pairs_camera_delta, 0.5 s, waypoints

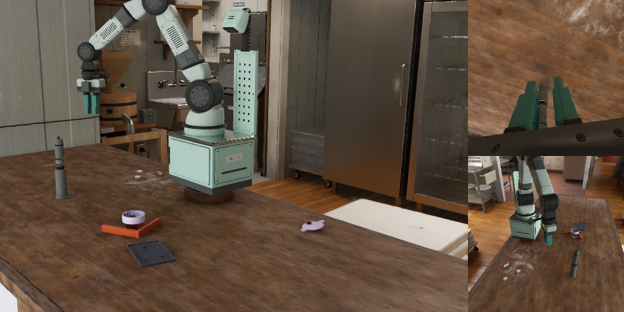R -543 -173 2013, -2 97 23, 97 8 -25, 22. Camera 597, 1 -97 -23

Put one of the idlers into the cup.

position x=+80 y=-3 z=+142 rotation rx=+0.0 ry=+21.8 rz=+5.0
